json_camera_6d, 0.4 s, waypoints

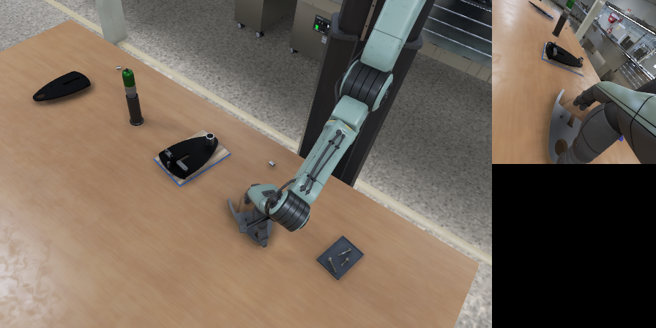R 31 154 1102, -6 63 78, -24 -76 60, 115, tips 19 -13 147, 31 125 149, 8 126 150, -13 48 80. Base. Camera 998, 7 -63 -77
{"arm": {"position": [0.031, 0.154, 1.102], "rotation": [-0.969, 0.146, -0.198, -0.237, -0.764, 0.600], "gripper": 0.115, "thumb": [0.019, -0.013, 0.147], "index": [0.031, 0.125, 0.149], "middle": [0.008, 0.126, 0.150], "ring": [-0.013, 0.048, 0.080]}, "base": [0.000, 0.000, 0.000]}

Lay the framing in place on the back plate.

{"arm": {"position": [0.031, 0.176, 1.123], "rotation": [-0.969, 0.147, -0.198, -0.238, -0.764, 0.600], "gripper": 0.115, "thumb": [0.019, -0.013, 0.148], "index": [0.030, 0.125, 0.149], "middle": [0.008, 0.126, 0.150], "ring": [-0.013, 0.049, 0.080]}, "base": [0.000, 0.000, 0.000]}
